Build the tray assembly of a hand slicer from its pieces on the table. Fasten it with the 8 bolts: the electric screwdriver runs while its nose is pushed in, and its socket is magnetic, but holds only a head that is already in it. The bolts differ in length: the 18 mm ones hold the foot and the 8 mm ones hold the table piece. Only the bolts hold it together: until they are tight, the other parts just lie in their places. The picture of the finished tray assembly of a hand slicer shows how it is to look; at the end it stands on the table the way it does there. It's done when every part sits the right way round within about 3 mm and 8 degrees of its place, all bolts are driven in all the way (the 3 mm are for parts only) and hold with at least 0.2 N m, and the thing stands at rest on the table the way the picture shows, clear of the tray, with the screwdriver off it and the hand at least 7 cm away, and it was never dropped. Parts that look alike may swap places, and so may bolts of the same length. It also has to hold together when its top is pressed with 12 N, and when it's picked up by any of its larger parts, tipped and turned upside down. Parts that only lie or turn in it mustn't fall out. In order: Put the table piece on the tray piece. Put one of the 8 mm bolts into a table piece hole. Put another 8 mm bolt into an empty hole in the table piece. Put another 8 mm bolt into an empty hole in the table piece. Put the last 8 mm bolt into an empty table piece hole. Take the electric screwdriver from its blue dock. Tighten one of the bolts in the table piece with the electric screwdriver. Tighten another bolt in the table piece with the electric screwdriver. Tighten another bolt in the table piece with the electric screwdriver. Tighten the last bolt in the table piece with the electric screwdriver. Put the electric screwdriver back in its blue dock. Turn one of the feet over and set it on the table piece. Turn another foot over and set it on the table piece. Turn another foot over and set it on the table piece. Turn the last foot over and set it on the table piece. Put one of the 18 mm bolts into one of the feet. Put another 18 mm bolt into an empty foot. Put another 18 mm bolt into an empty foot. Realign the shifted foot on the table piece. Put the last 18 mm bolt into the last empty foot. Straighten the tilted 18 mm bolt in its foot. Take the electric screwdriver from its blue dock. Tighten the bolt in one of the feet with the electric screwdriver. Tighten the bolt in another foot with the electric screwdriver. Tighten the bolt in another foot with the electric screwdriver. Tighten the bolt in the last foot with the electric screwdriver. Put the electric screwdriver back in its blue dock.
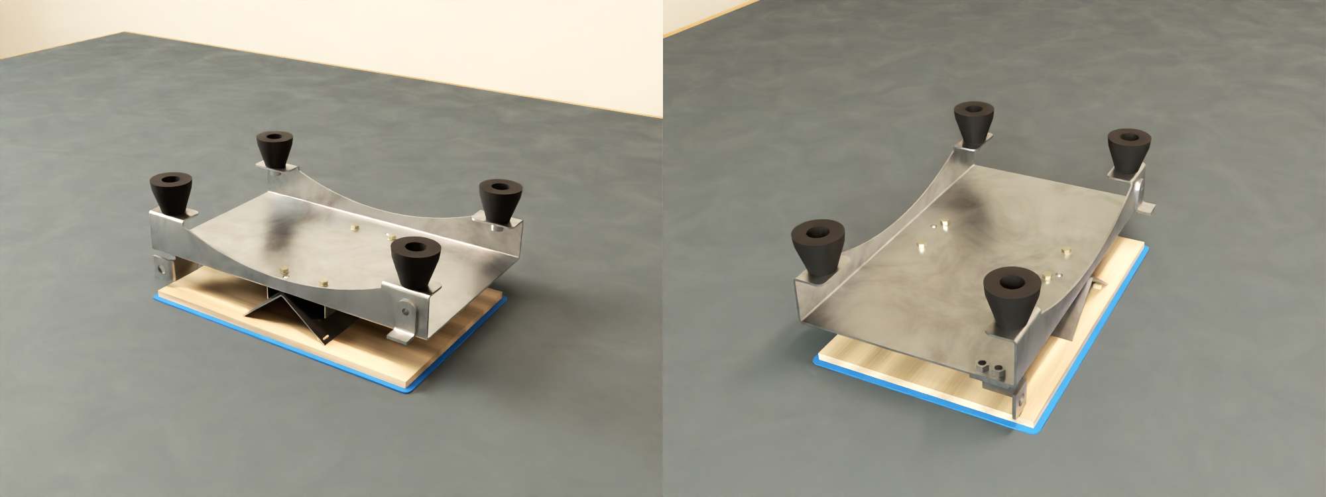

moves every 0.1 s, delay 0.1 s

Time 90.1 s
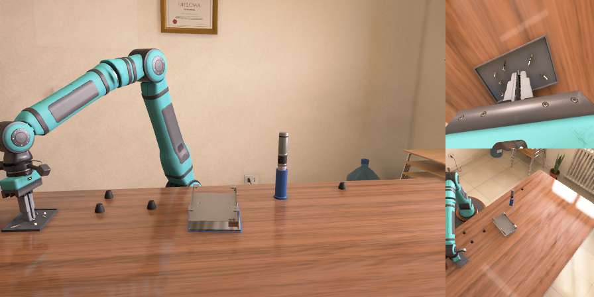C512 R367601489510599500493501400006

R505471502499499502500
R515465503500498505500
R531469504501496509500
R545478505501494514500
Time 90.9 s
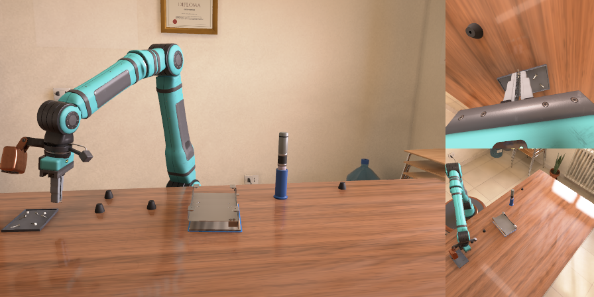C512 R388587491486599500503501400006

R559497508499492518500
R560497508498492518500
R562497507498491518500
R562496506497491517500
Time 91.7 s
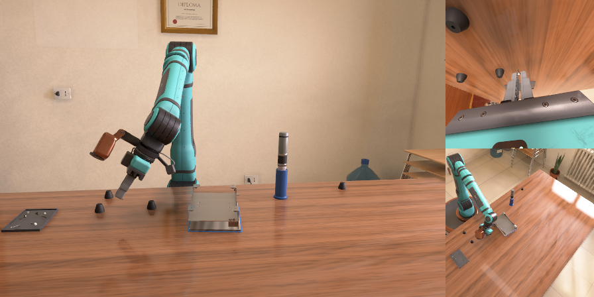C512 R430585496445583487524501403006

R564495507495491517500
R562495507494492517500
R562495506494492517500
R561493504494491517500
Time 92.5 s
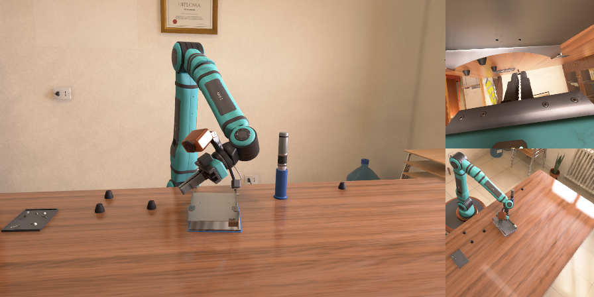C512 R472581499423552464543500410006

R525508503497497507500
R513513502
R504513501
R500511501500499500500
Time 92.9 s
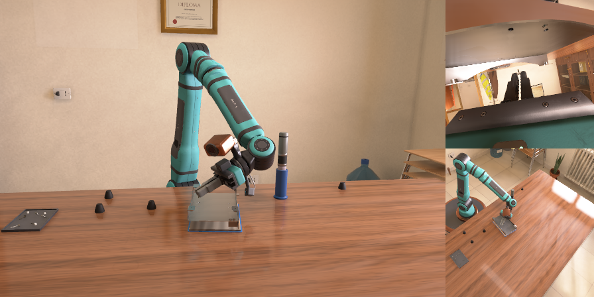C512 R483583500420542457547501412006

R499507501
R499504501
R499502501
R499501500
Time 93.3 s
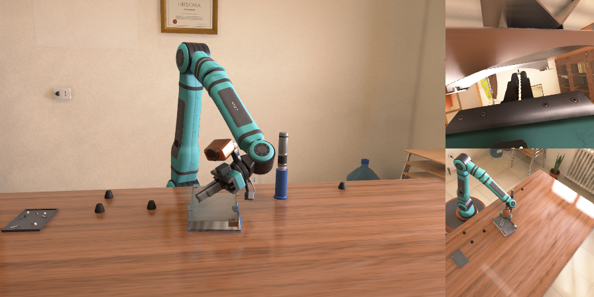C512 R483587500420542457548501412006

hold
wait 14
R499500501
R499501502
R499502502
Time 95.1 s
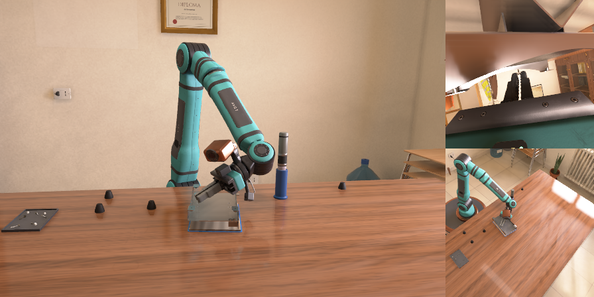C512 R483587500420542457548501412006

R499503502
R499504501
R499504501
hold
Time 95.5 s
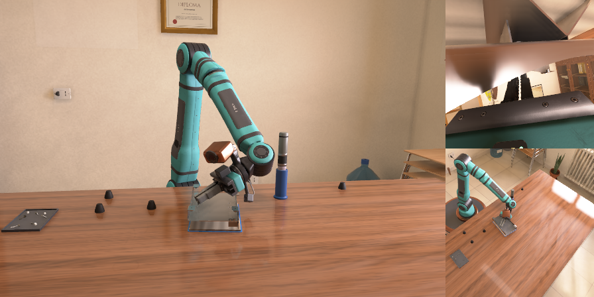C512 R483589500420542457548501412006

R500501502
R500500501
R500501501
hold
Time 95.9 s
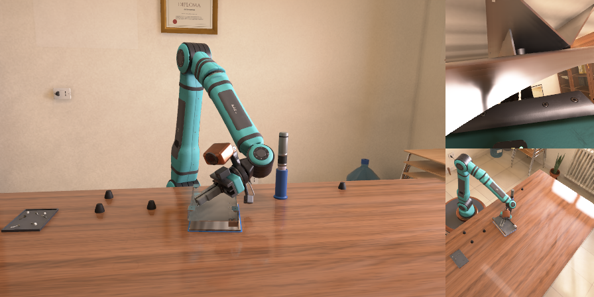C512 R483590500420542457548501412006

R499501501
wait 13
R499500501
R499499501
R499497501
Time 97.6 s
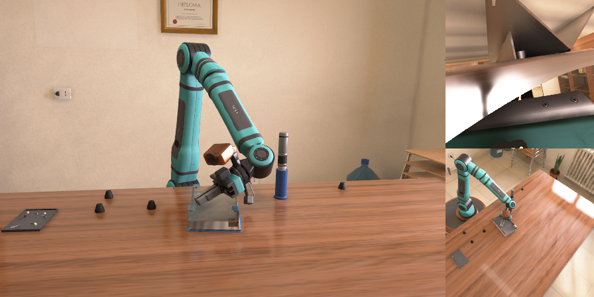C512 R483590500420541456548500412006

hold
hold
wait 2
R500500501
R500501501
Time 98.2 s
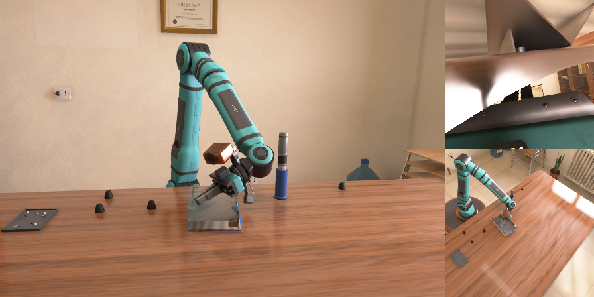C512 R482589500420542457548501412006

hold
R500500500
R500500500
R500501500
hold
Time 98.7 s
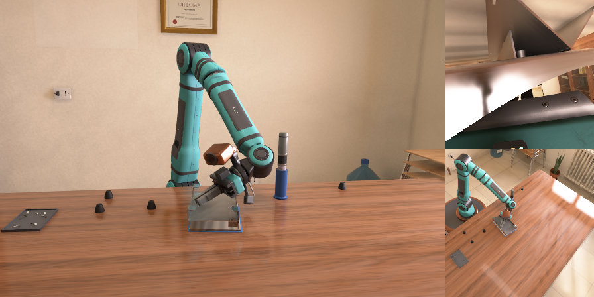C512 R483590500420542457548501412006

R500501501500500500500
hold
hold
hold
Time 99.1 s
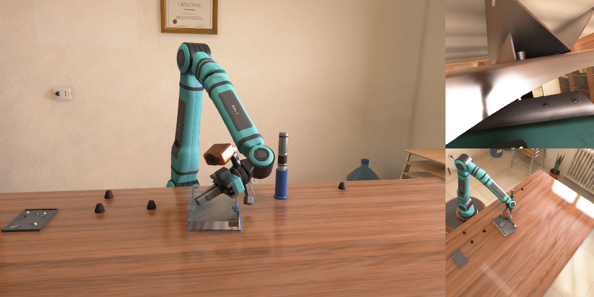C512 R483590500420541457548501412006

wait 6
R500499500
R500498500
hold
hold
hold
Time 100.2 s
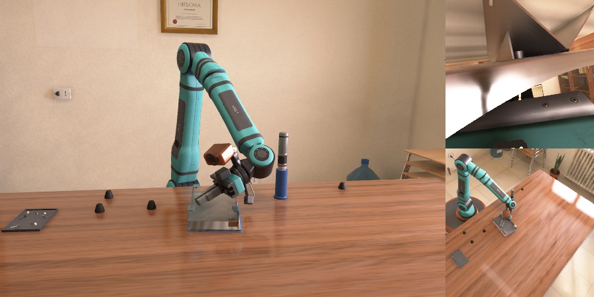C512 R483590500420541457548501412006

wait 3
R500500501
R499500501
R499501501
R500501501
hold
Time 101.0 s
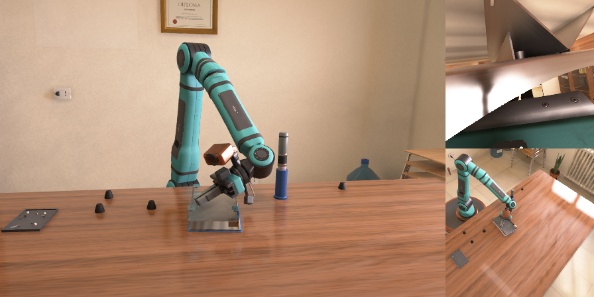C512 R483590500420541457548501412006

hold
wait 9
R500500501
R500498501
hold
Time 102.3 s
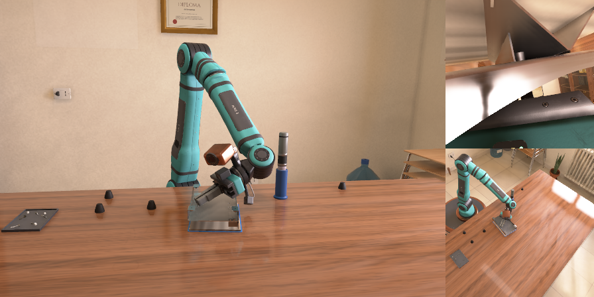C512 R483590500420541457548501412006

hold
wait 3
R500500501
hold
R499500501
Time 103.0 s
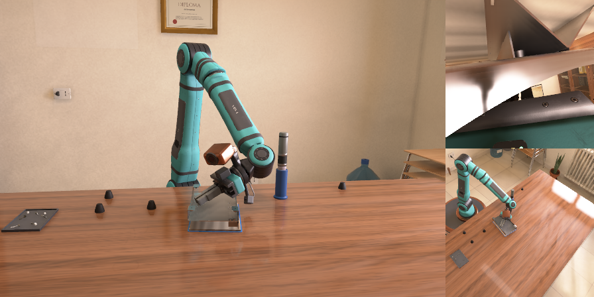C512 R483590500420541457548501412006

R499500501
R499501501
hold
hold
hold
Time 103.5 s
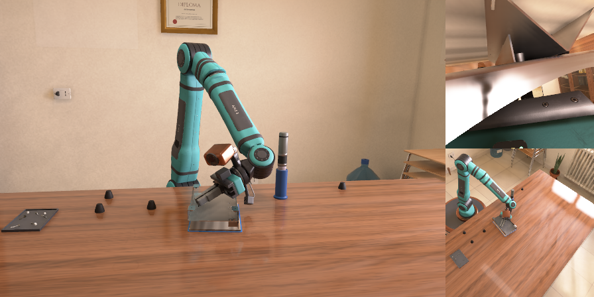C512 R483590500420541456548500412006

hold
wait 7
R499499501500501500514
R499499501500501500505
hold
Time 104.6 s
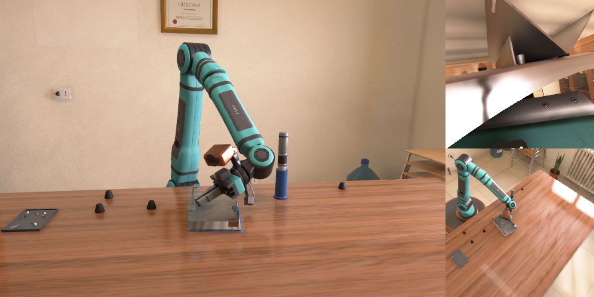C512 R483590500420542457548500412018

hold
hold
hold
hold
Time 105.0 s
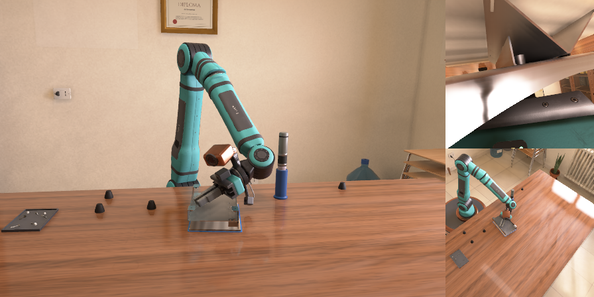C512 R483590500420542457547501412011

hold
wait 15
R499495501
R499489501
R496480501500501499500
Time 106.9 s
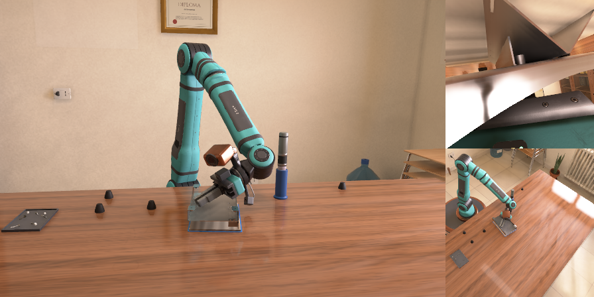C512 R483590500420542457547501412011

R490472501501503497500
R475474502503507493500
R457484503505512489500
R442496505506517485500
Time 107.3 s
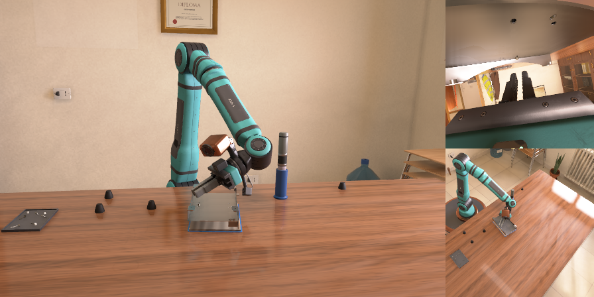C512 R479583500420545461544500410011

R436502505506519483500
R435504506505519482500
R436504506503519482500
R436505505502520481500
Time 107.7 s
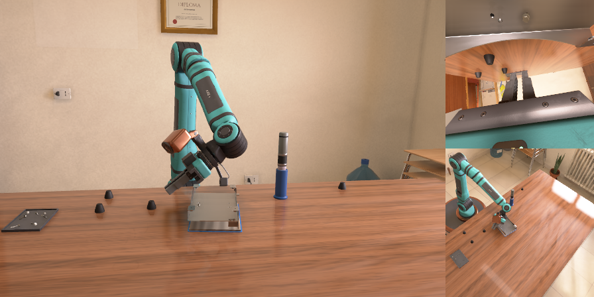C512 R461582501423560479527501404011

R436505504501520481500
R435505503501520481500
R436504503499519482500
R437505503498519482500
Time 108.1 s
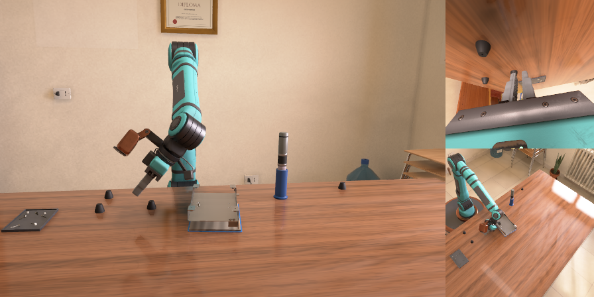C512 R436585502439579500501500400011

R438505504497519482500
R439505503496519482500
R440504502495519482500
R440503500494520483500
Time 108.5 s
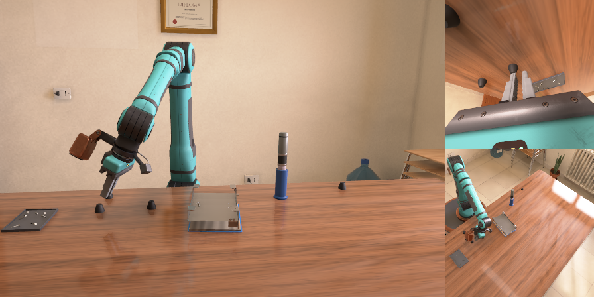C512 R414587503460591510478501403011

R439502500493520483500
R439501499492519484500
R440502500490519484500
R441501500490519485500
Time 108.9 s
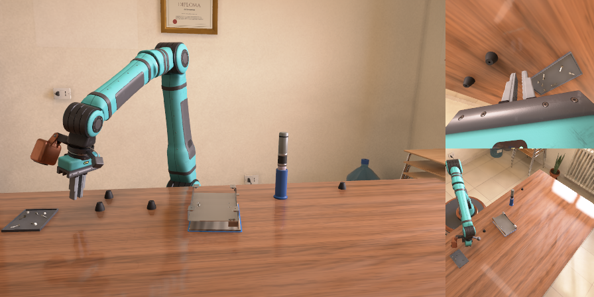C512 R392589502484598509455501411011

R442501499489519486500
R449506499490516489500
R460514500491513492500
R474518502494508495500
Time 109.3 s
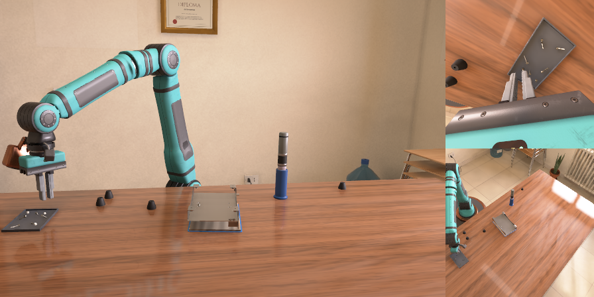C512 R372590501503600499436501423011

R486518503
R495512503
hold
R500500501500500500500
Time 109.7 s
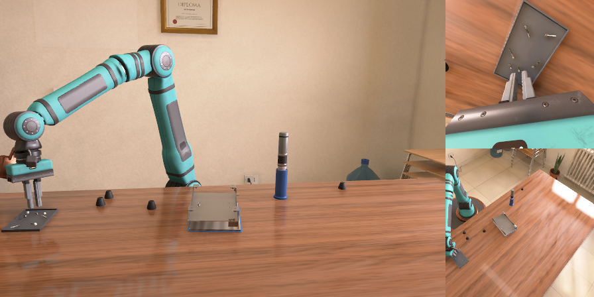C512 R365596501508599493431500428011

R500499501
hold
hold
hold
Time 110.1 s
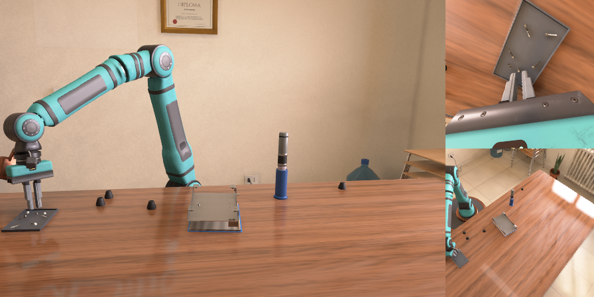C512 R365597501508599493431500428011

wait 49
R501500501
R501504501
R500507501
R500509501
R499507501
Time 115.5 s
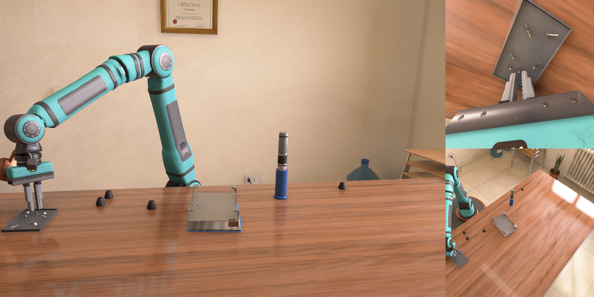C512 R366598501508599493431500428011

R500505501
R499502501
R500501501
hold
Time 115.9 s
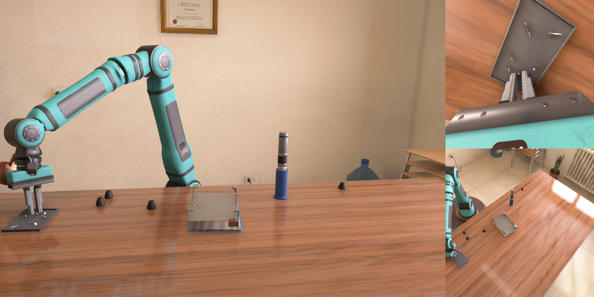C512 R365601501508599493431500428011

hold
R500500501500500500489
hold
hold
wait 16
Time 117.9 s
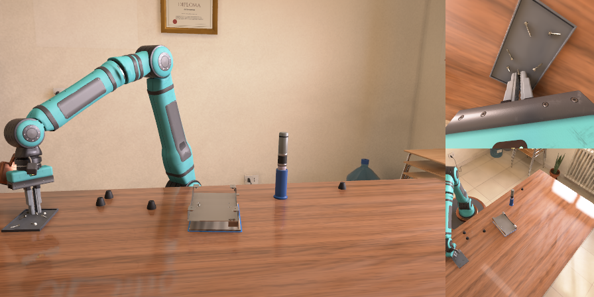C512 R365601501508599493431500428006

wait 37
R500499501
R500495501
R500489502
R503477502500500501500
R509467502502499502500
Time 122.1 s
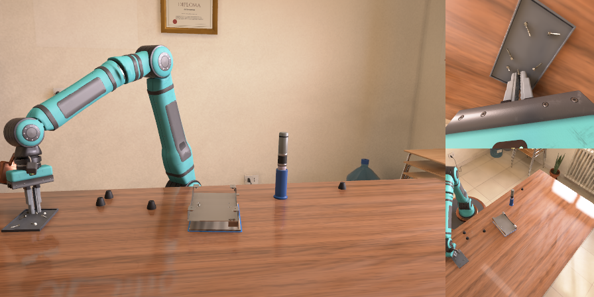C512 R365600501508599493431501428006

R526467504505496505500
R542474506508493509500
R556484508510491511500
R560490509511491513500
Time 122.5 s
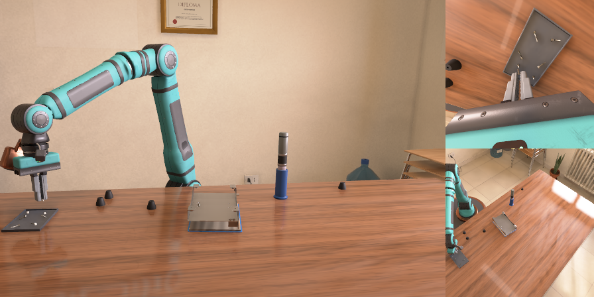C512 R370591502504600497433500426006

R561494508511491513500
R560495506510491514500
R561494505510490514500
R561494504510490514500
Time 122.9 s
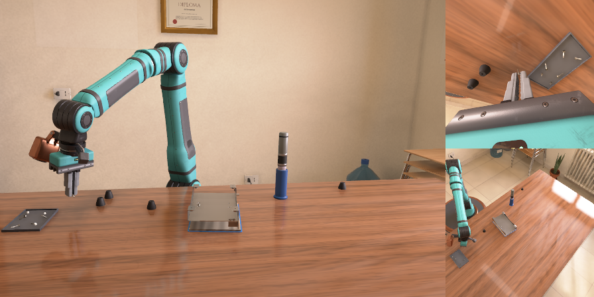C512 R393587505484598511442500418006

R561494504510490514500
R561494503509491514500
R560494504508491514500
R560495504508491515500
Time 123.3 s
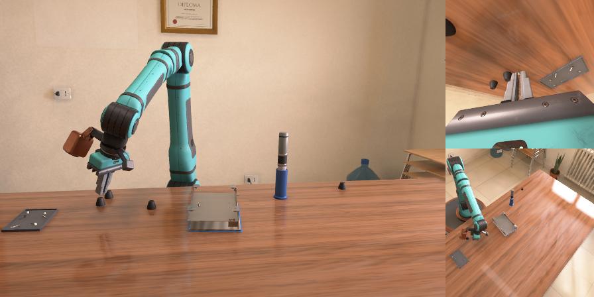C512 R415586506465592519453500412006

R559496505507491515500
R560496505507490515500
R560495505506490516500
R562494504506491516500
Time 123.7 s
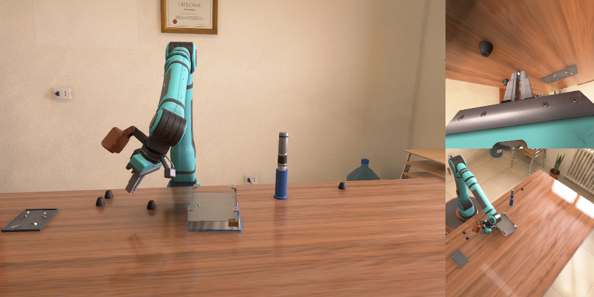C512 R436584508446581521463499407006

R563494502506491516500
R563494501506491516500
R562494501505491516500
R560495502504491516500
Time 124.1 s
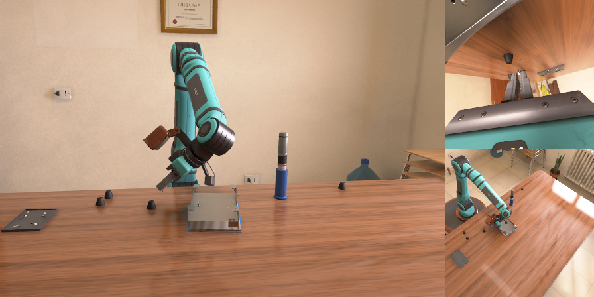C512 R458582508428567518475499403006

R554498501503492515500
R544502500503493513500
R530509499502496509500
R517514500
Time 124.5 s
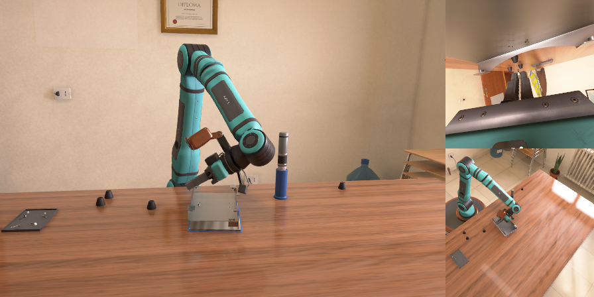C512 R477581509415551512486499401006

R508515501501499502500
R503512501
R501508501500500500500
R500506501
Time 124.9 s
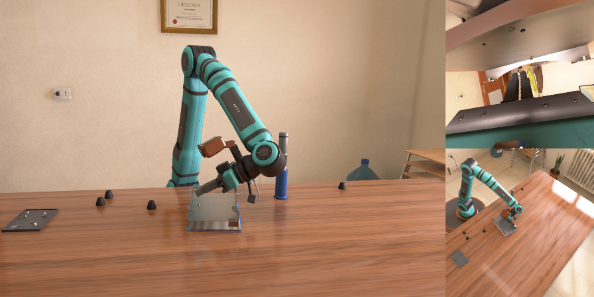C512 R482586509412547511488500401006

R500504501
hold
hold
hold
